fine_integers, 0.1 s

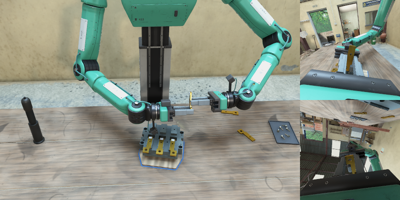R 463 103 188, -1 100 0, -94 -1 -34, 25. L 444 116 216, 1 -100 -2, -94 0 -34, 17. Camera 1298 -93 864, -80 4 -60, 5 100 0
46260,10290,18776,-13589,9453,9561,2453,44392,11628,21596,10492,-14790,14579,1738

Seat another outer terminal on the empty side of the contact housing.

46250,10253,18781,-13582,9439,9558,12,44418,11630,21602,10491,-14788,14584,20
